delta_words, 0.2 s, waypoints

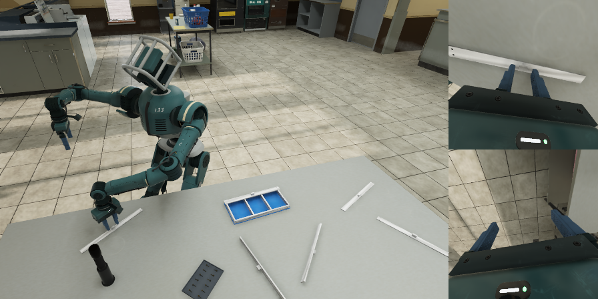R -797 738 1138, -1 100 0, 36 0 -93, 110. L -510 964 794, 0 100 0, -63 0 -78, 34. Base. Camera 999, 0 57 82, 100 0 0

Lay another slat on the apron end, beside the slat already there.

L down 13 tipaway 0 B500500500
